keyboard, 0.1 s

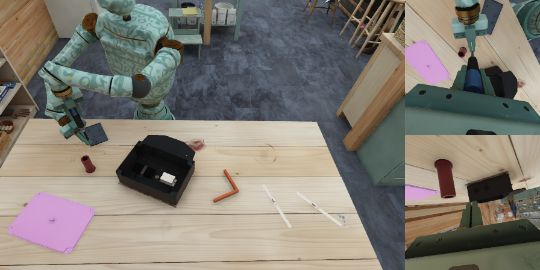R -505 949 750, 71 53 -47, 55 0 83, 2. L -496 756 738, 1 100 3, 80 -2 60, 27. Base. Camera 1083, 3 76 65, 100 -4 0

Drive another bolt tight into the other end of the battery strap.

R> x1 L> f4 x27
